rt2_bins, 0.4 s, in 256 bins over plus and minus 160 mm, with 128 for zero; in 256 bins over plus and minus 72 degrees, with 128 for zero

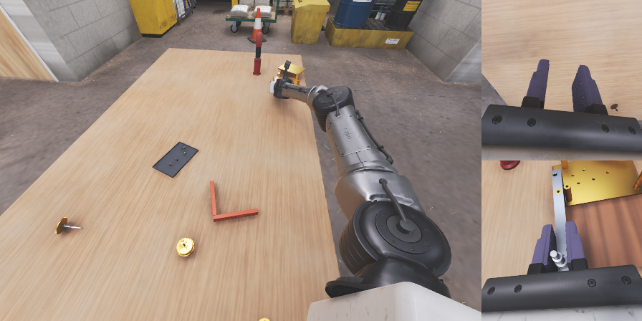R 410 -972 44, 33 -84 -43, -93 -37 0, 14. L 449 249 204, 0 0 -100, 3 -100 0, 32. Base. Head -65 50. Camera 193 -70 536, 28 -58 -76, -90 -43 0

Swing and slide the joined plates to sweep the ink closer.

0 130 134 127 128 129 129 255 128 128 128 128 128 128 168 128 128 128 128 128
